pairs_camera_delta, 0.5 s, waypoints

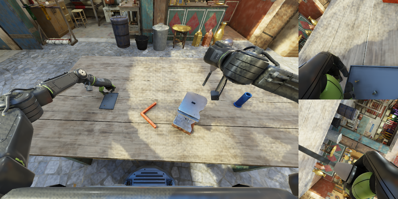R 297 -168 440, 73 -23 64, -64 -57 52, 0, tips 15 40 122, 20 49 124, 4 47 121, -12 48 122, -28 47 108. L -281 -46 756, 4 62 78, -83 45 -32, 4, tips 17 -33 107, 18 -61 108, 7 -43 74, -10 -40 66, -21 -39 60. Base. Head 0 50. Camera 583, 0 -64 -77

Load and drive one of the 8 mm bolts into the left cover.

R: position x=+0 y=+0 z=-1 rotation rx=-0.1 ry=-0.2 rz=+0.1 thumb thumb_x=+3 thumb_y=+21 thumb_z=-9 index index_x=-1 index_y=-18 index_z=-9 middle middle_x=+1 middle_y=-1 middle_z=+0 ring ring_x=+0 ring_y=+0 ring_z=+0 little little_x=-2 little_y=-2 little_z=-1 | L: position x=+2 y=+1 z=+1 rotation rx=+0.6 ry=+0.5 rz=+0.6 thumb thumb_x=+0 thumb_y=+0 thumb_z=+0 index index_x=+0 index_y=+0 index_z=+0 middle middle_x=+0 middle_y=+0 middle_z=+0 ring ring_x=+0 ring_y=+0 ring_z=-1 little little_x=+0 little_y=+0 little_z=+0 | base forward=+0 left=+0 turn_left=+0.0
